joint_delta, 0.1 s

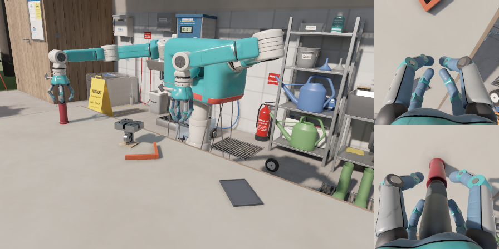R joints 69 52 -60 47 83 -87 -156, 594 -442 132, 1 2 -100, -96 29 0, 58, tips 0 -36 123, 36 0 123, 0 36 123, -36 0 123. L joints 85 73 -86 121 -86 75 -45, 392 269 178, 0 0 -100, -34 -94 0, 16, tips 0 15 123, 15 0 123, 0 -15 123, -15 0 123. Torso joints 435. Base. Camera 1041 986 470, -66 -69 -31, -73 68 6

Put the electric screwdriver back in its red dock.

R516512508512505476505501t500500500i500500500m500500500r499500500 L500500500500500500500499t500500500i500500500m500500500r500500500 B500500500
